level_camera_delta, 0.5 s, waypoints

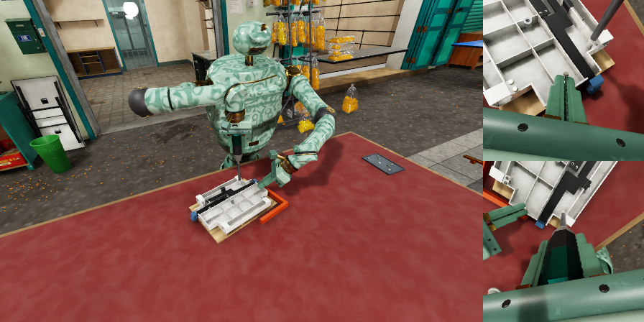R -34 412 699, 0 100 0, -99 0 10, 33. L 51 549 655, -72 69 6, 9 0 100, 2. Base. Camera 598, -3 55 83, 100 5 0

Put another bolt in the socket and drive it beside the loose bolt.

R499504500500500500467 L501505500500500499498
